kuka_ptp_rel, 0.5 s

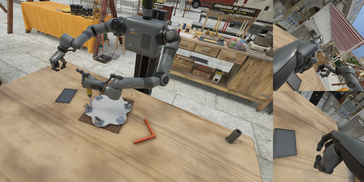R joints -8 69 -3 119 41 -64 46, 521 -430 143, 0 0 -100, 97 -25 0, 2, tips 17 33 108, 25 60 109, 6 44 75, -13 40 67. L joints 32 12 -23 83 112 -50 14, 564 -133 254, -48 -87 12, -88 48 -8, 0, tips 68 -94 79, 24 -35 65, 6 -33 63, -12 -31 60. Torso joints 640. Camera 1036 405 690, -72 -30 -63, -46 88 11

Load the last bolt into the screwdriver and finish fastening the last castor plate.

L: PTP_REL {A1 -0.35, A2 -0.37, A3 -0.03, A4 -0.42, A5 0.02, A6 -0.17, A7 -0.76}
